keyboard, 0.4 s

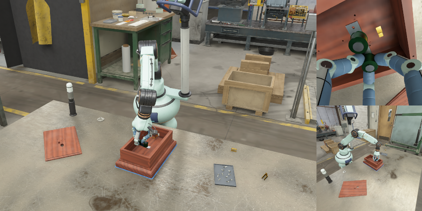R -82 787 1165, -17 98 9, -97 -15 -21, 16, tips 0 -16 146, 15 9 146, -13 7 145. Base. Camera 907, 1 45 89, 100 -2 0

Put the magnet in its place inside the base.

> f36 w1 x15
